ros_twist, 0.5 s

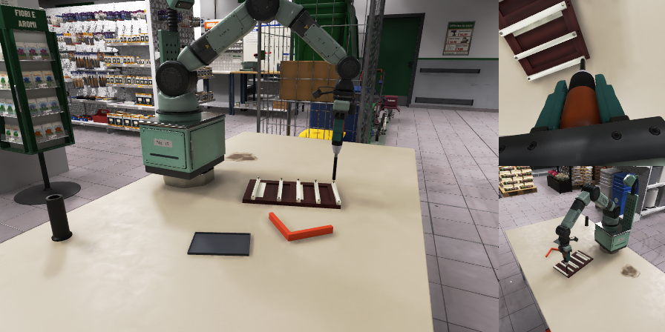R 525 131 195, -6 0 -100, -12 99 0, 36. Camera 700 -980 450, -39 86 -32, 91 41 0

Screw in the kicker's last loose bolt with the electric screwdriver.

twist: {linear: {x: -0.002, y: 0.000, z: -0.012}, angular: {x: 0.00, y: 0.00, z: 0.00}}
gripper: {position: 0.001}
